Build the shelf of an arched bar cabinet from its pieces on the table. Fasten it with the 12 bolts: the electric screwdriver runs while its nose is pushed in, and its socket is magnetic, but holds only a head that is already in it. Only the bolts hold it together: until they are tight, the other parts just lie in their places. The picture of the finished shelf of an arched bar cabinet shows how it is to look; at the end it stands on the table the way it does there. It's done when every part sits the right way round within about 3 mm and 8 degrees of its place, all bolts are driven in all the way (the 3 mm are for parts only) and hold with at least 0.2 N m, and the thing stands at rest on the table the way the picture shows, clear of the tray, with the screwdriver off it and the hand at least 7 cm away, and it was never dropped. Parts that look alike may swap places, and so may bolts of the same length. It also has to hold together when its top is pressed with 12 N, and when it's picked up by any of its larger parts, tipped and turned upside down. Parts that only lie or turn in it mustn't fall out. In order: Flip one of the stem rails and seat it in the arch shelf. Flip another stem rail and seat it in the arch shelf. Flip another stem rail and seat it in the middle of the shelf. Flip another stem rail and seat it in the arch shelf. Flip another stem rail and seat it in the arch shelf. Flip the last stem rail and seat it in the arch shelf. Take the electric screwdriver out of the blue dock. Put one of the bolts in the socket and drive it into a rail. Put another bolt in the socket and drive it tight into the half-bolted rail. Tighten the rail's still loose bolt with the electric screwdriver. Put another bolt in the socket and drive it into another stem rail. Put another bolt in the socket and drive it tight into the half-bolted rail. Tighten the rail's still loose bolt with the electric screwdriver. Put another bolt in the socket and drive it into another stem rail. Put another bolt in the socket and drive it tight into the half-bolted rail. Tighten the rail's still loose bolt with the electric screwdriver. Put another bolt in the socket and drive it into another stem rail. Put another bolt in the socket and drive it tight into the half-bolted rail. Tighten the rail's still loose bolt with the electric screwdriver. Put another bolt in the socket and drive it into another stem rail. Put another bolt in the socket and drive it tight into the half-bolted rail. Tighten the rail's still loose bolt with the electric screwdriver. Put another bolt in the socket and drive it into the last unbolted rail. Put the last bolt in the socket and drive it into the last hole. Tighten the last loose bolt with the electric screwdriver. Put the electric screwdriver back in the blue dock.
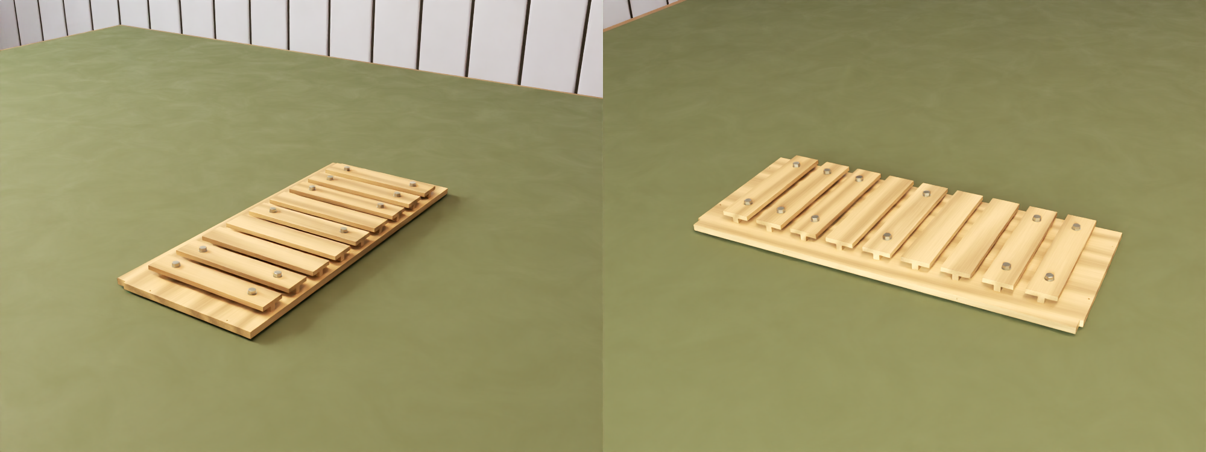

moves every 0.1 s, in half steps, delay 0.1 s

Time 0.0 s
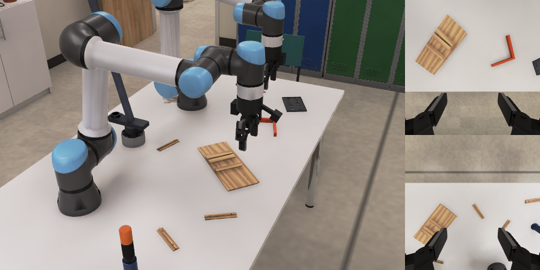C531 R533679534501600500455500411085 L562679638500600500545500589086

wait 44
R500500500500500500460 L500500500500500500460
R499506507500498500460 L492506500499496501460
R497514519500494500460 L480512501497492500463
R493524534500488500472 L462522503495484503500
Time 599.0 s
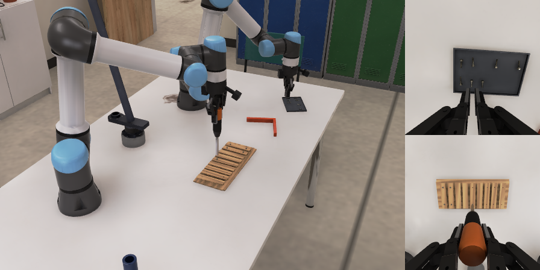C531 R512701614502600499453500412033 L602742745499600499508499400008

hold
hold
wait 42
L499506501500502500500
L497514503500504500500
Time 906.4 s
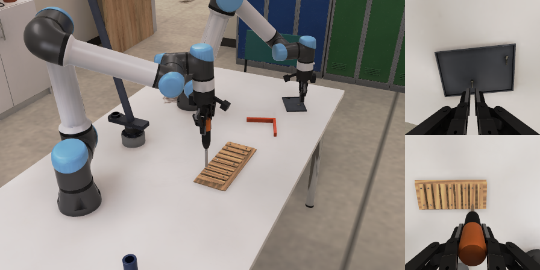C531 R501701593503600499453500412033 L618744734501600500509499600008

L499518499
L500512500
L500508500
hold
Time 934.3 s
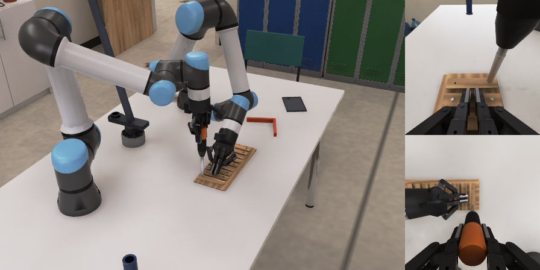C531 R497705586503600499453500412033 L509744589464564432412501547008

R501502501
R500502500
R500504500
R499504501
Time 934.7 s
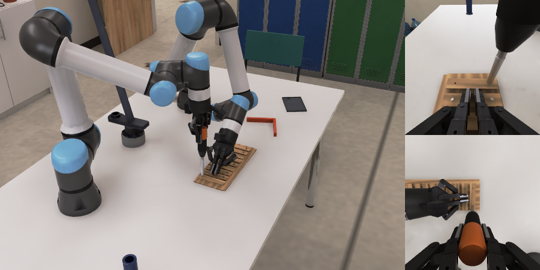C531 R497705586503600499453501412033 L509744589464564432412501547008

R496504502
R496504499
R497504497
R500504494
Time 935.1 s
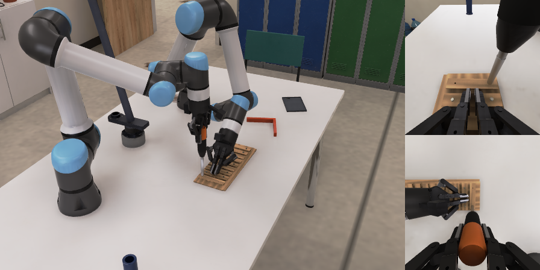C531 R497706586504600499453501412033 L509744589464564432412501547008

R503504497499500501500
R504502498
R504502501
R503504503
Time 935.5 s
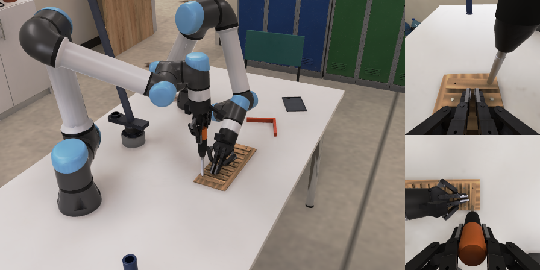C531 R497705586503600500453501412033 L509744589464564432412501547008

R502504504
R499504504
R496504502
R494502500
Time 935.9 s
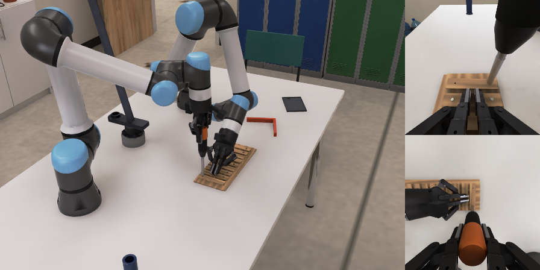C531 R498706587502600498453500412033 L509744589464564432412501547008

R497502497
hold
R501502496
hold
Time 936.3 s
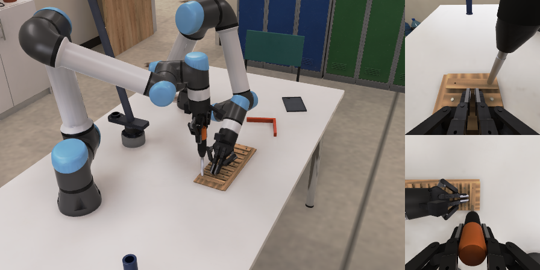C531 R497706586503600499453501412033 L509744589464564432412501547008

R500504500
hold
R500504500
R500504500
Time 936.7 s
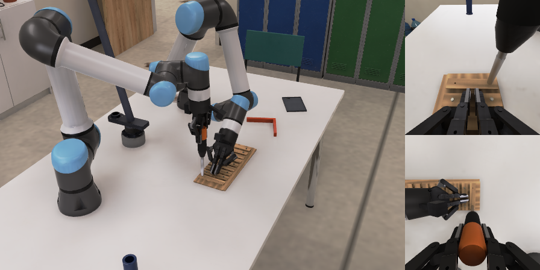C531 R497706586503600499453501412033 L509744589464564432412501547008

hold
R500506500
hold
R500506500
R500506500
R500508500
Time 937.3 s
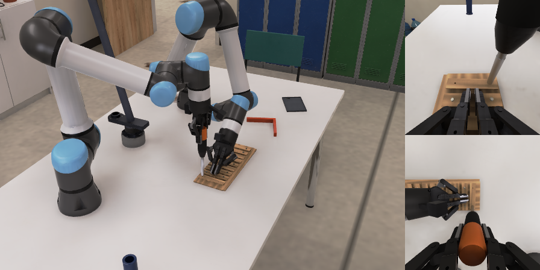C531 R497706586503600499453500412033 L509744589464564432412501547008

R499508499
hold
hold
hold
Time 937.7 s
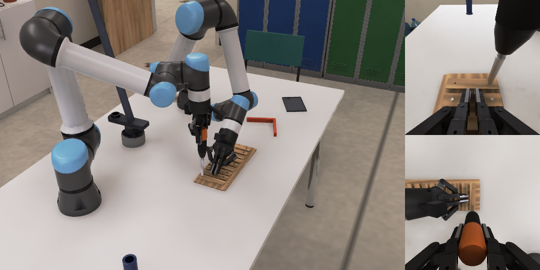C531 R497706586503600499453501412033 L509744589464564432412501547008

hold
R500506500
hold
hold
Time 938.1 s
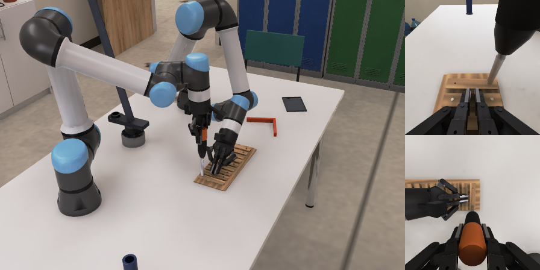C531 R497706586503600499453501412033 L509744589464564432412501547008

hold
hold
hold
hold
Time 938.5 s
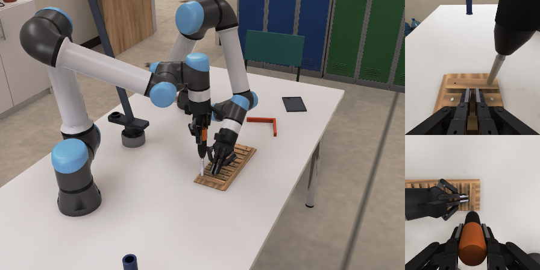C531 R497706586503600499453500412033 L509744589464564432412501547008

hold
hold
hold
hold
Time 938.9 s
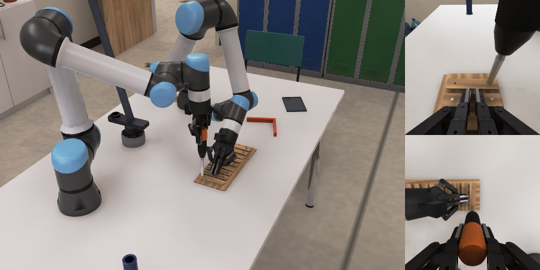C531 R497706586503600499453500412033 L509744589464564432412501547008

hold
hold
hold
hold
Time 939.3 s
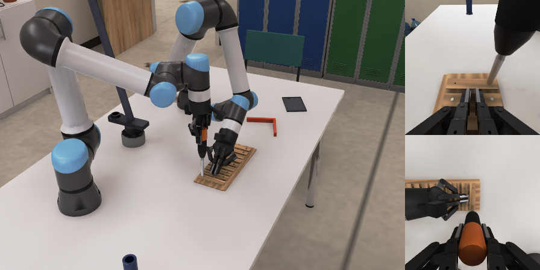C531 R497706586503600499453500412033 L509744589464564432412501547008

hold
hold
hold
hold
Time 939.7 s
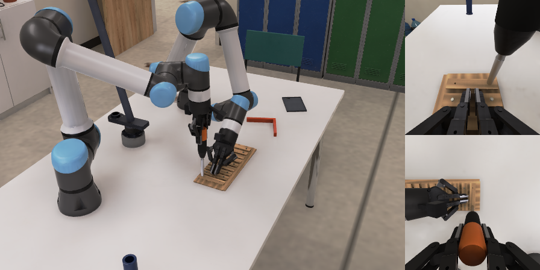C531 R497706586503600499453500412033 L509744589464564432412501547008

hold
hold
hold
hold
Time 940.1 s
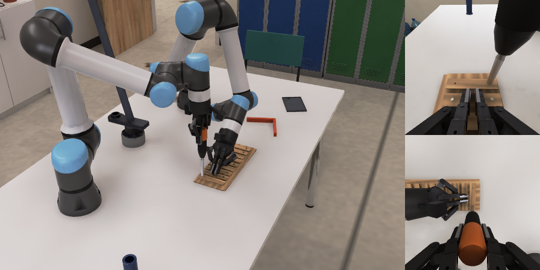C531 R497706586503600499453500412033 L509744589464564432412501547008

hold
hold
hold
hold
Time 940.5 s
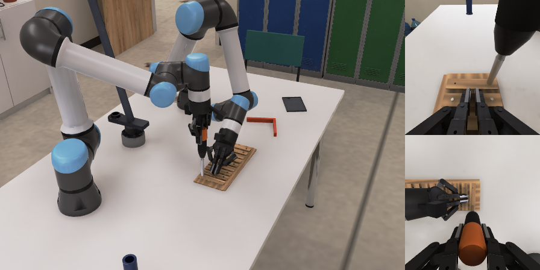C531 R497706586503600499453500412033 L509744589464564432412501547008

hold
hold
hold
hold
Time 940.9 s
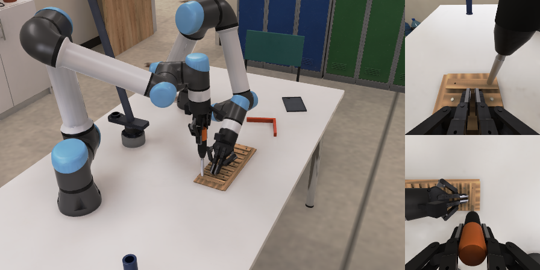C531 R497706586503600499453500412033 L509744589464564432412501547008

hold
hold
hold
hold
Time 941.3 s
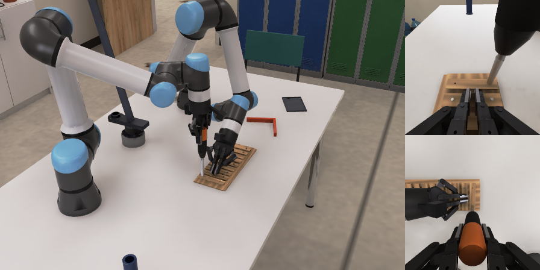C531 R497706586503600499453500412033 L509744589464564432412501547008

hold
hold
hold
hold
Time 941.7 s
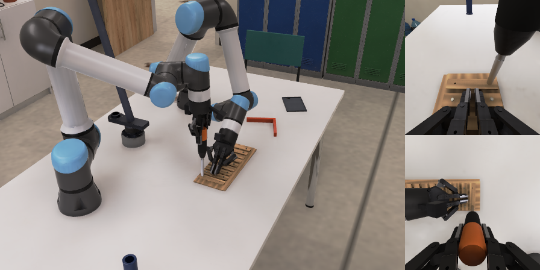C531 R497706586503600499453500412033 L509744589464564432412501547008

hold
hold
hold
hold
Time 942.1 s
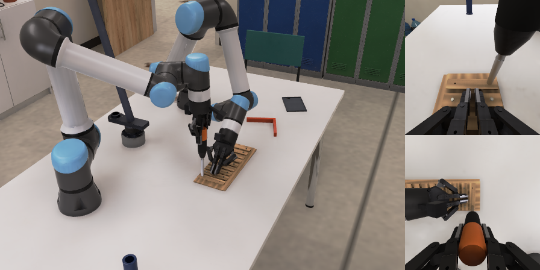C531 R497706586503600499453500412033 L509744589464564432412501547008

hold
hold
hold
hold
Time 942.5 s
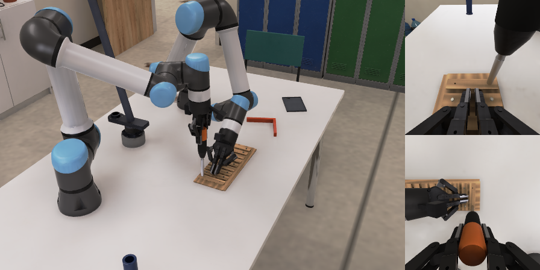C531 R497706586503600499453500412033 L509744589464564432412501547008

hold
hold
hold
hold
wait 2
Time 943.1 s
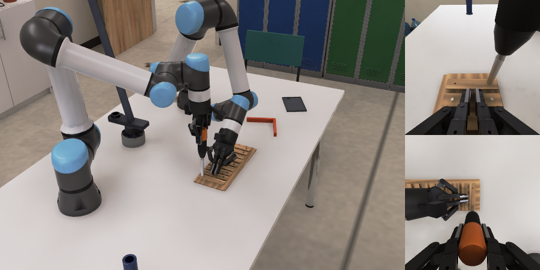C531 R497706586503600499453500412033 L509744589464564432412501547008

hold
hold
hold
hold
hold
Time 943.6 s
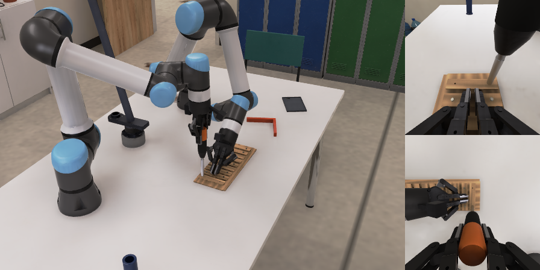C531 R497706586503600499453500412033 L509744589464564432412501547008

hold
hold
hold
hold
hold
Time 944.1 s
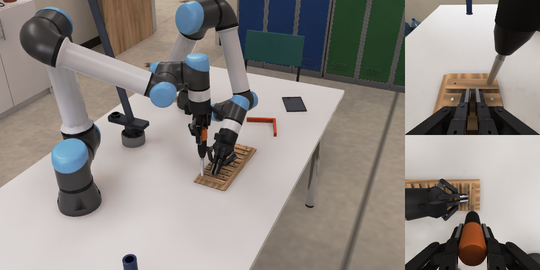C531 R497706586503600499453500412033 L509744589464564432412501547008

hold
hold
hold
hold
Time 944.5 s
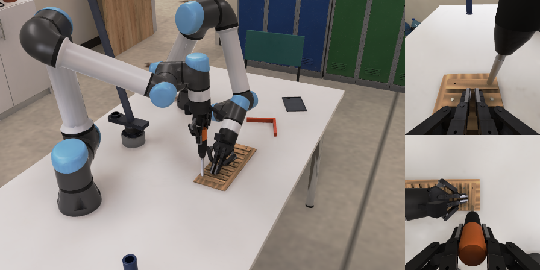C531 R497706586503600499453500412033 L509744589464564432412501547008

hold
hold
hold
hold
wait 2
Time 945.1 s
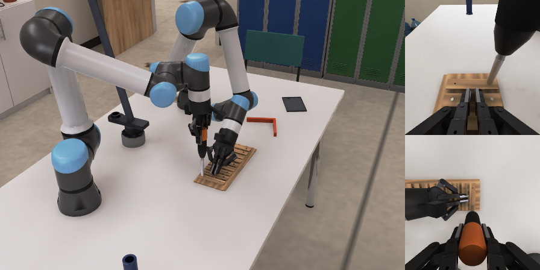C531 R497706586503600499453500412033 L509744589464564432412501547008

hold
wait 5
R500502500
R500498500
R500494500
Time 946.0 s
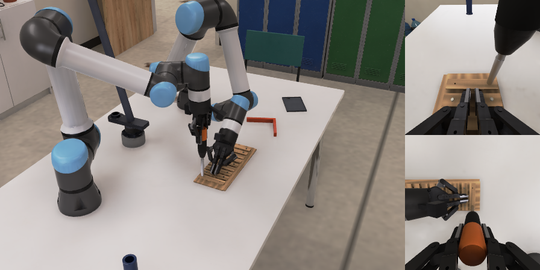C531 R497706586503600499453500412033 L509744589464564432412501547008

R499486501
R499478501
R500474500
R501480501
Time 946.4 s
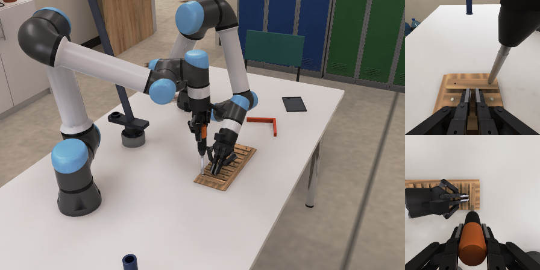C531 R497703586503600499453500412033 L509744589464564432412501547008

L500514500
L501510501
L502502504
L508492512
